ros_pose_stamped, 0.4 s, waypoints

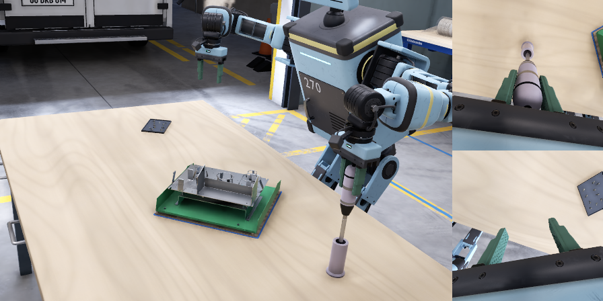R 381 -331 1032, 1 0 -100, 60 -80 0, 69. L 436 556 1008, -1 0 -100, 0 -100 0, 36. Base. Camera 1234 1381 1546, -44 -81 -39, -89 46 6
right_pose: {position: {x: 0.3814, y: -0.3313, z: 1.0320}, orientation: {x: 0.949, y: 0.314, z: 0.003, w: 0.000}}
right_gripper: {position: 0.0689}
left_pose: {position: {x: 0.4358, y: 0.5556, z: 1.0079}, orientation: {x: -1.000, y: -0.001, z: 0.004, w: 0.001}}
left_gripper: {position: 0.0359}
base: {forward: 0.0000, left: 0.0000, turn_left: 0.000}

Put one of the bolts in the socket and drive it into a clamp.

right_pose: {position: {x: 0.3812, y: -0.3315, z: 1.0324}, orientation: {x: 0.949, y: 0.314, z: 0.003, w: 0.000}}
left_pose: {position: {x: 0.4373, y: 0.5566, z: 1.0481}, orientation: {x: -1.000, y: -0.001, z: 0.004, w: 0.001}}
left_gripper: {position: 0.0000}
